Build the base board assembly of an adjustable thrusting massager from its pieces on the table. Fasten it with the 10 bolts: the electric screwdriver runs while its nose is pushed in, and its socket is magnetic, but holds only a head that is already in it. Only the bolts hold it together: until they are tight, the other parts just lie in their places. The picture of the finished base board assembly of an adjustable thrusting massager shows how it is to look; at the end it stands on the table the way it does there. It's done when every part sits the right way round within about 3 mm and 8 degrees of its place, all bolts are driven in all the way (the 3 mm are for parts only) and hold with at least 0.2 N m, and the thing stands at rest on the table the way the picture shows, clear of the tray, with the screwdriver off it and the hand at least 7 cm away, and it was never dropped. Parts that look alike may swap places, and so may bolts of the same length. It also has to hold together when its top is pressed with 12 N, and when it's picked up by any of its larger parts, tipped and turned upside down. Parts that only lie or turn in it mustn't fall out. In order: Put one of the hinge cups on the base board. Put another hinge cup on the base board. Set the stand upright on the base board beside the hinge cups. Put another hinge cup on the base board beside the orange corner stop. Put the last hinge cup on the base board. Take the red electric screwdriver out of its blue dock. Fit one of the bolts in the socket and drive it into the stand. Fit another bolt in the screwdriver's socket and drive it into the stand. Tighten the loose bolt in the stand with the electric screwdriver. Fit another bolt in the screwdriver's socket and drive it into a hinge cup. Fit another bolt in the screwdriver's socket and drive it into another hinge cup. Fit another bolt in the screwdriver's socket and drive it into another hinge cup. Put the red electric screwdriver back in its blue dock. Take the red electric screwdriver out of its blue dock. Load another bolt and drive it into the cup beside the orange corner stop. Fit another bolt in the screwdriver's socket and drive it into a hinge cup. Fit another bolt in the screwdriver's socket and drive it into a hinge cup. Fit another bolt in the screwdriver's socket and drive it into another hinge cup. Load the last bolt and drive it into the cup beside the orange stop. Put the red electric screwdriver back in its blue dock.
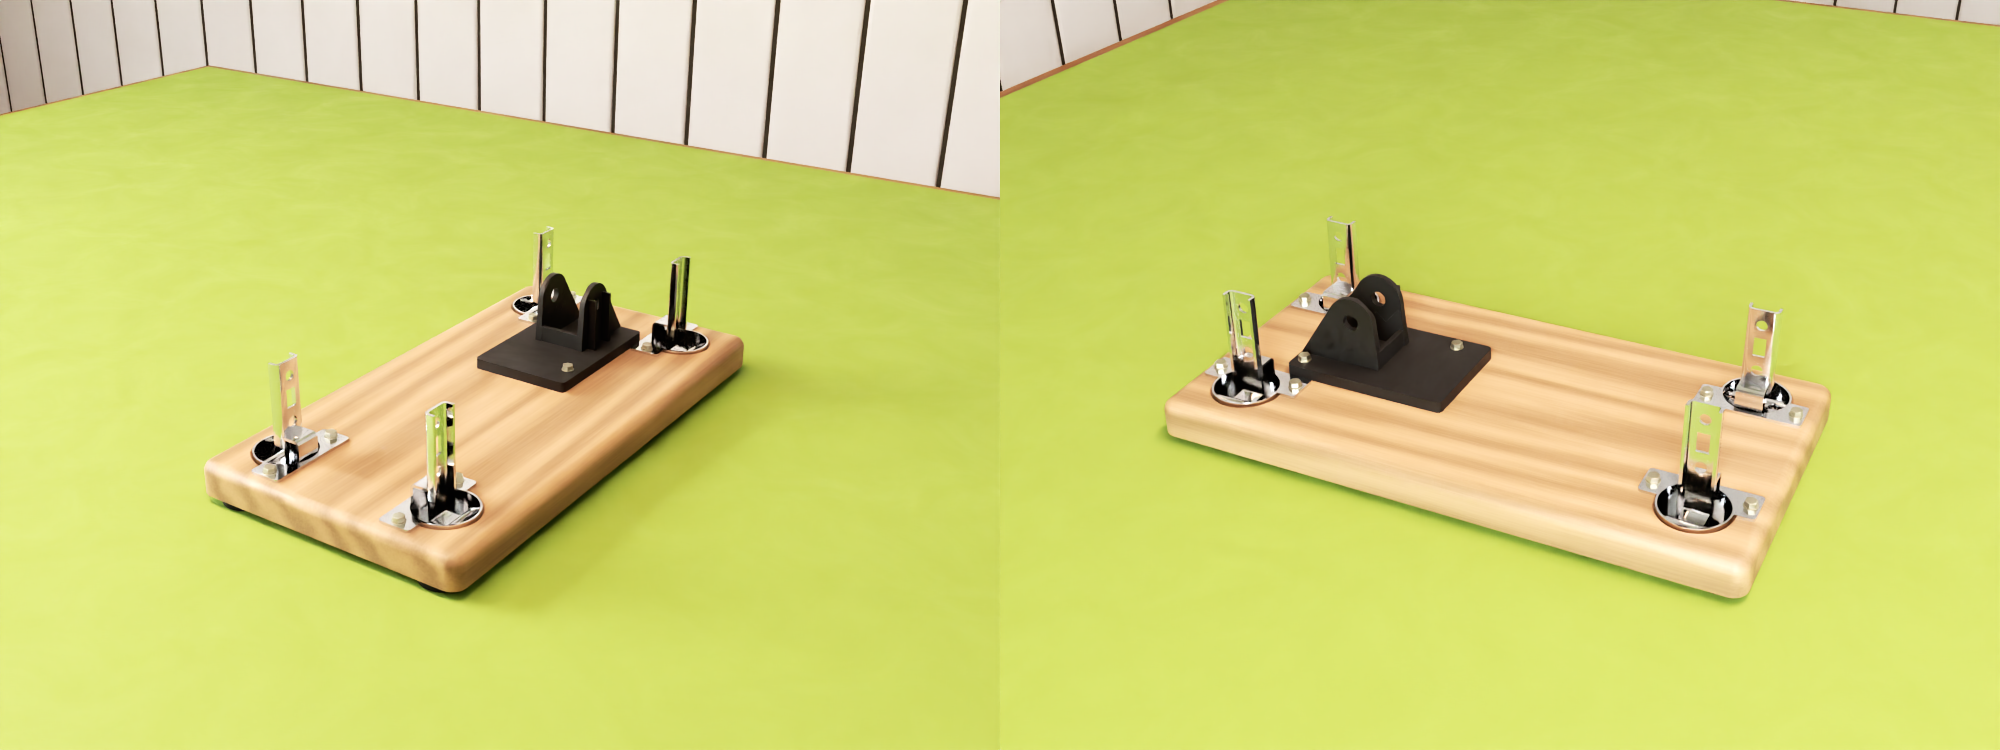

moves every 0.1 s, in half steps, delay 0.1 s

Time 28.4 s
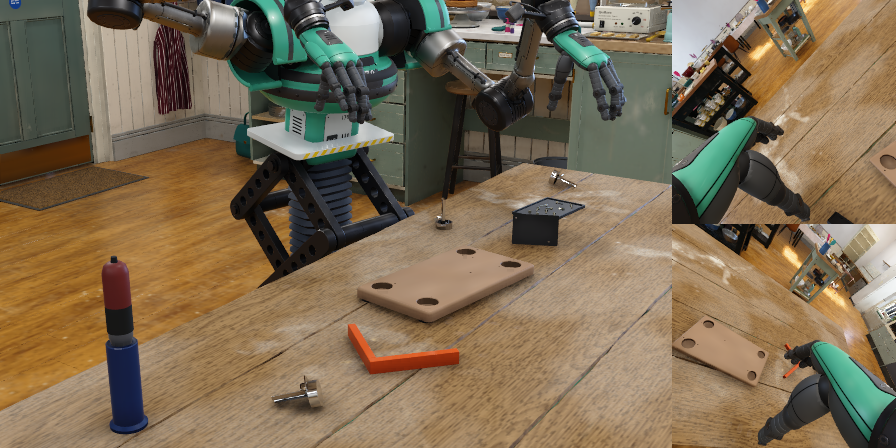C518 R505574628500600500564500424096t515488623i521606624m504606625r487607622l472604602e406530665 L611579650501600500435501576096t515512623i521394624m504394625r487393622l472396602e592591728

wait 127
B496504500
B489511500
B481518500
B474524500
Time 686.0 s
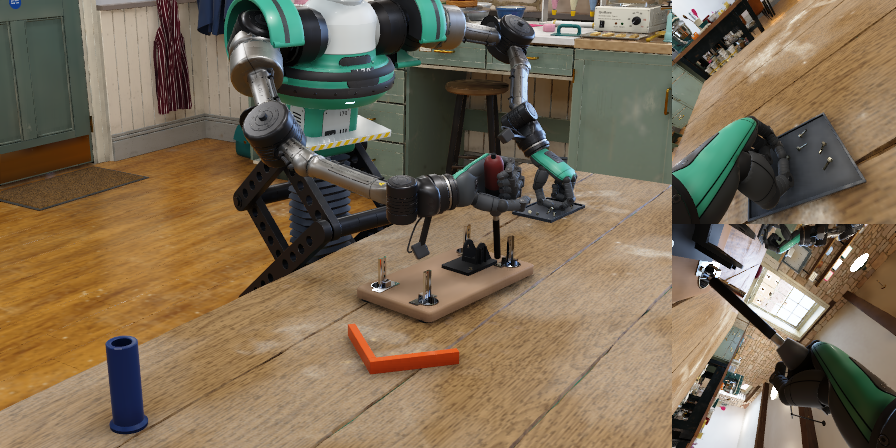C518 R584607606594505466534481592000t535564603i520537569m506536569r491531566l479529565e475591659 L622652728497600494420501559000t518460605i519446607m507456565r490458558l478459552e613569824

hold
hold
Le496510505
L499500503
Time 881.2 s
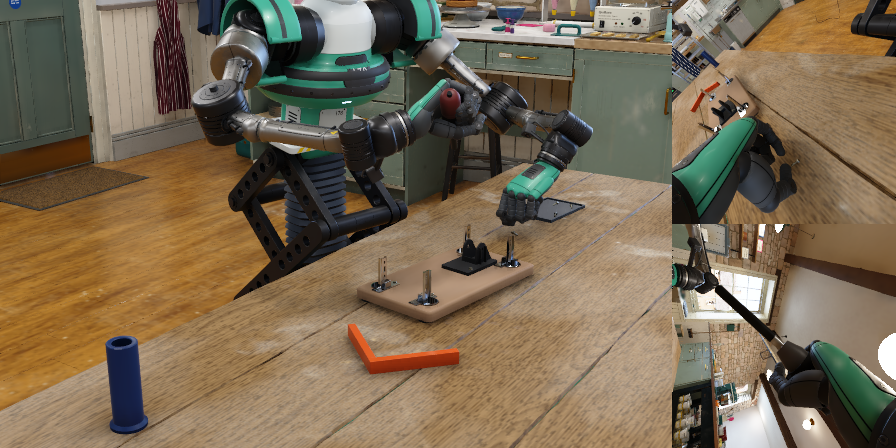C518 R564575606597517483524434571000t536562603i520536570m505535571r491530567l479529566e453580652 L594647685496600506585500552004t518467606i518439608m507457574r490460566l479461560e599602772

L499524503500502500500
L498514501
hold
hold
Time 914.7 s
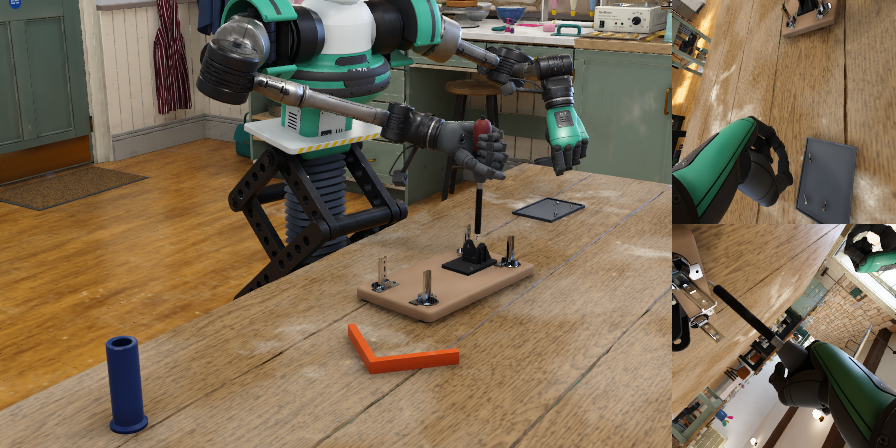C518 R576603636547510412585522548000t535563603i520536570m506535570r491530567l479529565e456561647 L621626716511595527497473596000t518458606i520449607m506456567r490459560l478459554e610585809

R498512501 L518504531511536503500t500508501i499492501
L518502531507538505500t500504500i499497500r500500502l500500502
L520502530503538505500t500508501i499493500l500500502
L521504532501536506500t500503500i499497500
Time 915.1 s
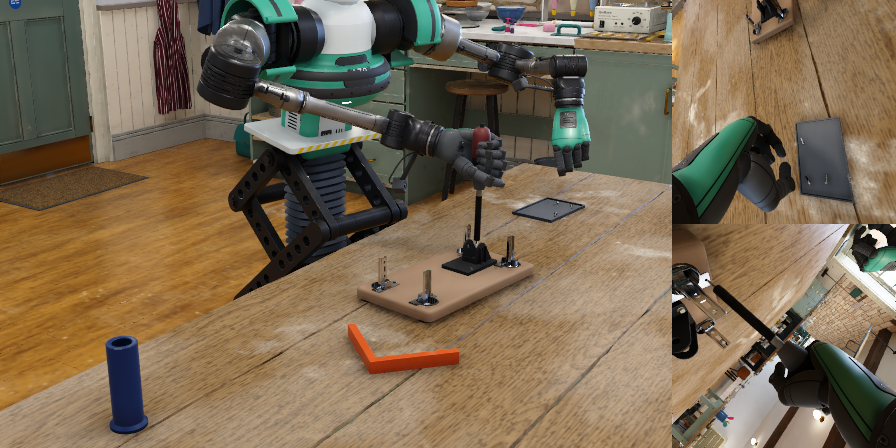C518 R575606636547510412585522548000t535563603i520536570m506535570r491530567l479529565e456563647 L625627723517594530523466591001t518465607i518441608m507457574r490459565l478460557e611583811

L521504534499536507500t500507500i499493500l500500501
Ri501508486 L520504535498536508500t500503499i500497500l501501502
L519504533494536510500t499507501i499493500
Rr498510484 L521502534494536510500t500503500i500497500
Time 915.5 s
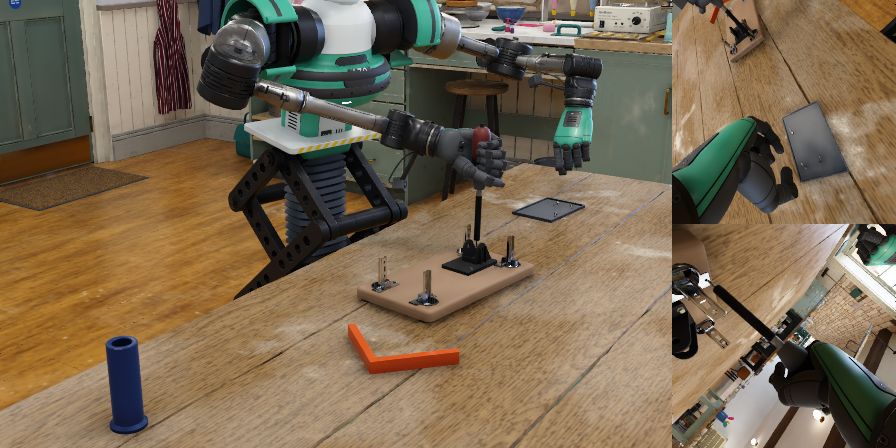C518 R575606636547510412585522548000t535563603i520536570m506535570r491530567l479529565e456563647 L629628730519595525549469582011t517471606i518435608m507457574r490459566l479461559e611580815

L520502535494536510500t499507500i499493500
L520502535493536511500t500503500i500498500
Rr499510484 L517506534493534511500t499507500i499493500
L515510531493532508500t500503500i500497500
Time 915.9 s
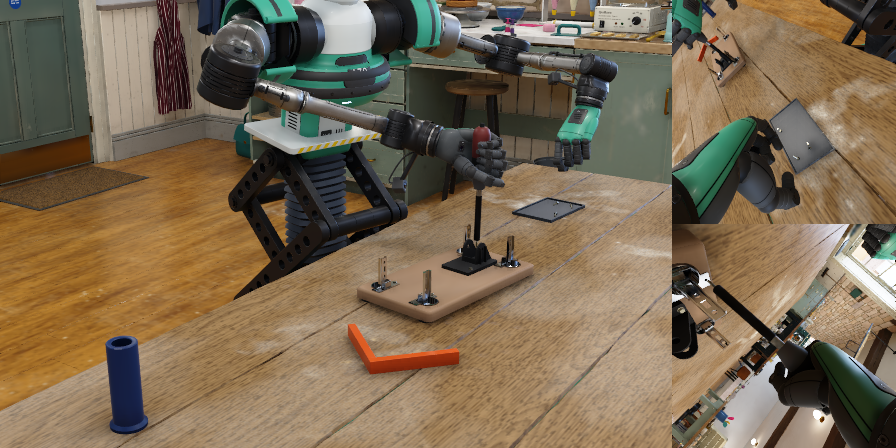C518 R575606636547510412585522548000t535563603i520536570m506535570r491530567l479529565e456563647 L634629737517598514571478567020t517478607i517428608m506457574r490459566l479461560e610578818

L512520521497522506500t499507502i499493502
L506526510499512503500t498510509i498490510
L502520503t499513514i499485517
Lt500512514
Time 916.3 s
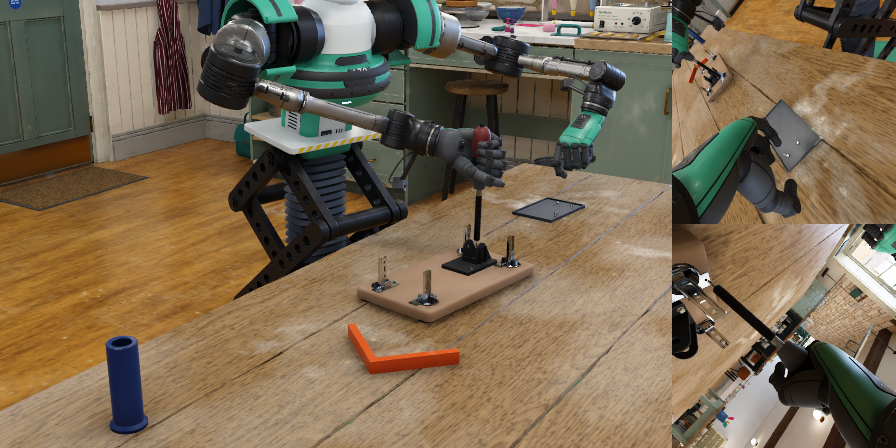C518 R575606636547510412585522548000t535563603i520536570m506535570r491530567l479529565e456563647 L636633740515598510580482557037t515488613i515417616m506457574r490459566l479461560e610579818

Lt500508508
Lt502502503i500499501
Lt501501501
hold
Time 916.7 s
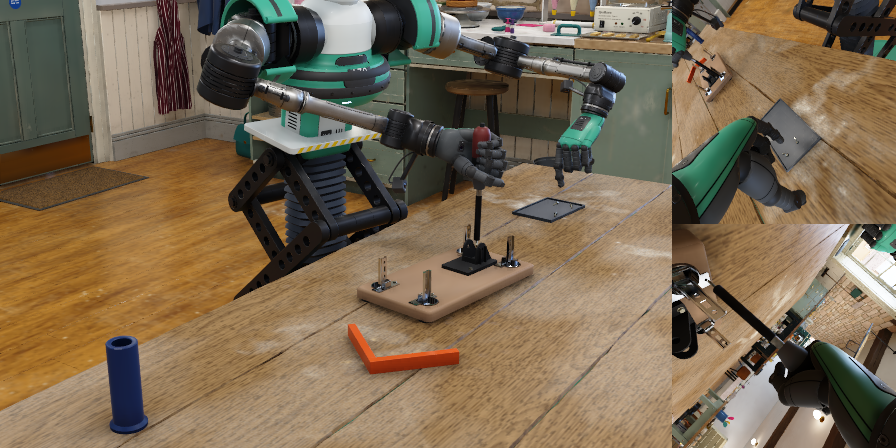C518 R575606636547510412585522548000t535563603i520536570m506535570r491530567l479529565e456563647 L636634740515598510580482557050t516497625i515408625m506457574r490459566l479461560e610579818

Lt498501500
hold
Rl499511484
hold
hold
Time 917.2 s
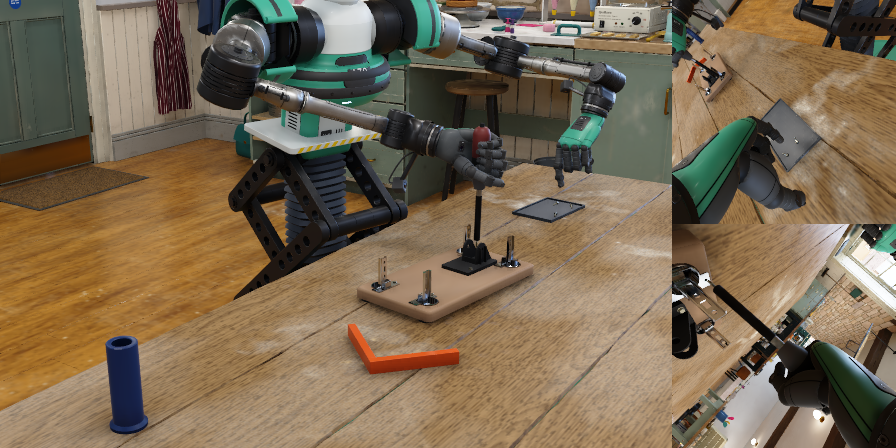C518 R575606636547510412585522548000t535563603i520536570m506535570r491530567l479529565e456563647 L636634740515598510580482557051t515498625i515408625m506457574r490459566l479461560e610579818

hold
Rm499507486
Rl499510484
hold
hold
hold
Rm500507486
hold
hold
hold
Rl499510483
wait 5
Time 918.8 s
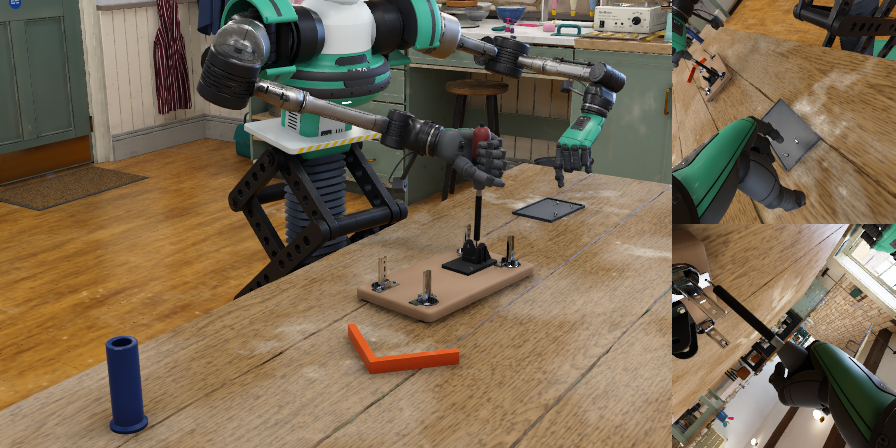C518 R575606636547510412585522548000t535563603i520536570m505535570r491530567l479529565e456563647 L636634740515598510580482557051t515498625i515408625m506457574r490459566l479461560e610579818

Rm500507486
hold
hold
hold
hold
Rl500510483
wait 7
Ri501507486
Rm501507486
hold
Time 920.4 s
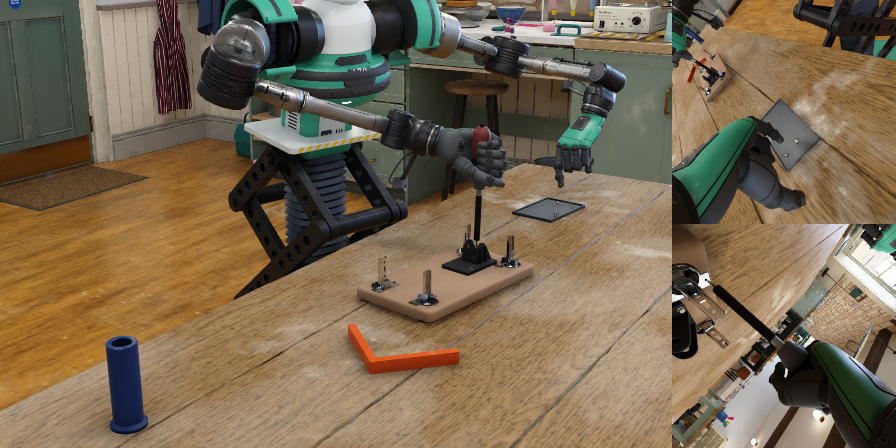C518 R575606636547510412585522548000t535563603i520536570m505535570r491530567l479529565e456563647 L636634740515598510580482557051t515498625i515408625m506457574r490459566l479461560e610579818

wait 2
Rl499510483
R502500499m500507486
R503502498
hold
R499500498
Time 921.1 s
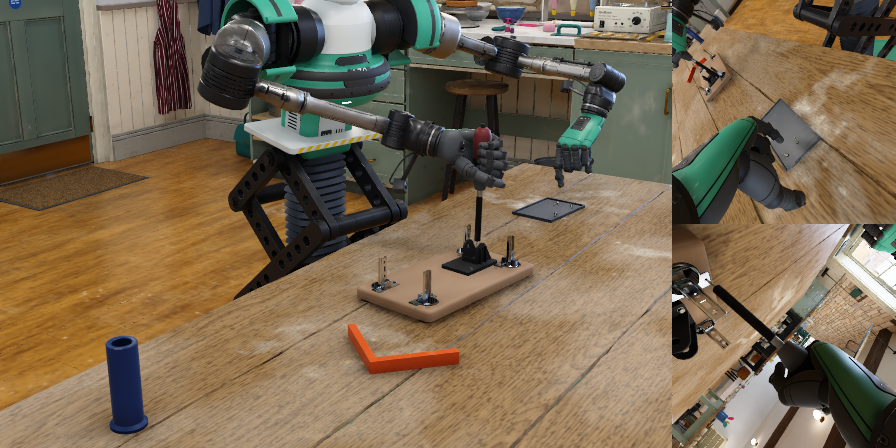C518 R576606636547510412585522548000t535563603i520536570m506535570r491530567l479529565e457563647 L636634740515598510580482557051t515498625i515408625m506457574r490459566l479461560e610579818

R498500501r499510485
R498502501m499507487
R498504501
R500504500
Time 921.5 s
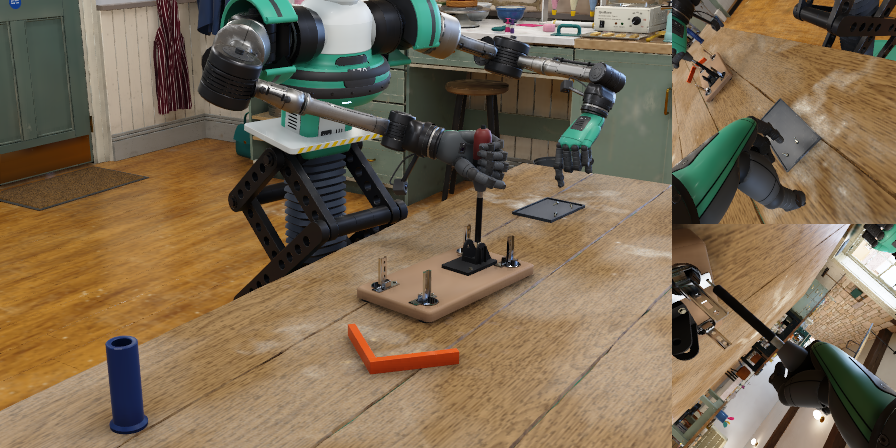C518 R576606636547510412585522548000t535563603i520536570m506535570r491530567l479529565e457563647 L636634740515598510580482557051t515498625i515408625m506457574r490459566l479461560e610579818

Rl499510482
hold
Rr499510484
hold
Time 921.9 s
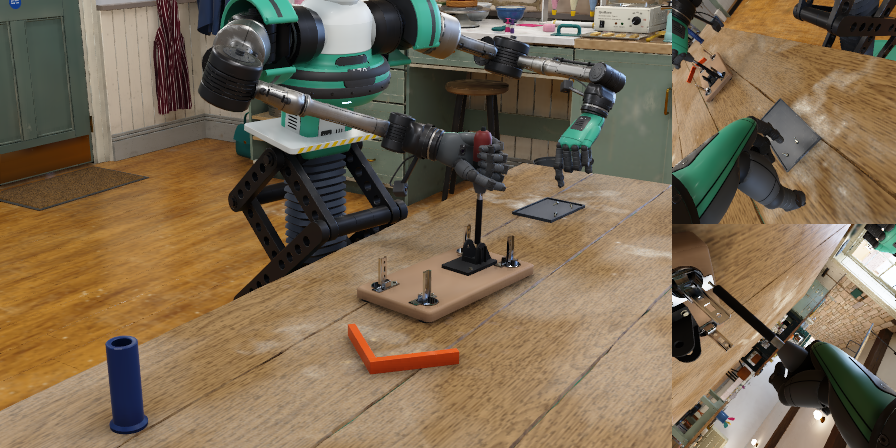C518 R576607635547510412585522548000t535563603i520536570m505535570r491531567l479529565e457564647 L636634740515598510580482557051t515498625i515408625m506457574r490459566l479461560e610579818

hold
R498502501m500507486
R498506501
R500510500
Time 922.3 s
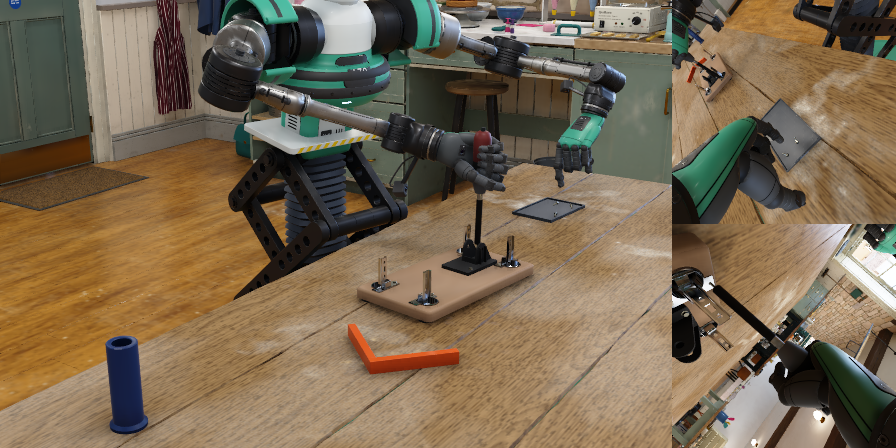C518 R576608636547510412585522548000t535563603i520536570m505535570r491530567l479529565e457564647 L636634740515598510580482557051t515498625i515408625m506457574r490459566l479461560e610579818

R500512500
R498514501
R498514501500500500500l500510483
R500512500
